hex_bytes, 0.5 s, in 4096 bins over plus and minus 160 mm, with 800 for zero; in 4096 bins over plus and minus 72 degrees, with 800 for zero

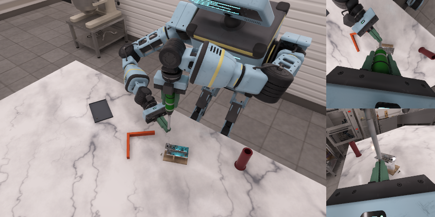R 25 704 570, 55 20 -81, -82 -1 -57, 2. L 31 534 559, 0 100 1, 95 1 -30, 35. Base. Camera 798, 1 71 70, 100 -1 0

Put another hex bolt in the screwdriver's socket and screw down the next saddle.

82481D808800800800FF0800800800800800800FFB800800800
